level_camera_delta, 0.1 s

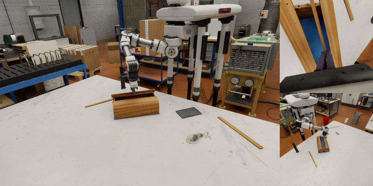R -73 519 1121, -4 95 30, -15 -31 94, 5. Base. Camera 661, -2 42 90, 100 5 0

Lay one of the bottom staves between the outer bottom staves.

R499507504527500505499
